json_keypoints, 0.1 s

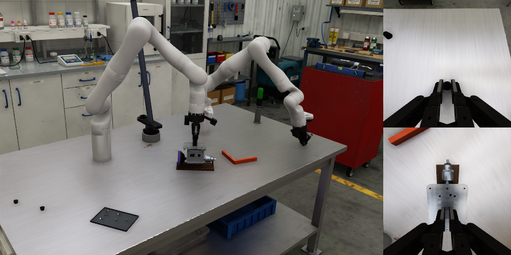R 393 -17 138, -1 -1 -100, 78 -63 0, 7. L 558 640 31, 0 50 -87, 100 0 0, 16. Camera 1560 -1043 804, -71 61 -36, 64 77 4
{"right": {"points": [394.2, -16.1, 257.6, 383.0, -8.5, 137.6, 403.9, -25.6, 137.6]}, "left": {"points": [558.9, 580.7, 135.4, 576.1, 640.4, 31.2, 540.6, 640.3, 31.4]}}

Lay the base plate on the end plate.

{"right": {"points": [397.1, -14.2, 255.1, 389.1, -8.7, 135.0, 404.6, -21.4, 135.1]}, "left": {"points": [558.8, 580.6, 135.4, 568.4, 640.3, 31.2, 548.4, 640.3, 31.3]}}
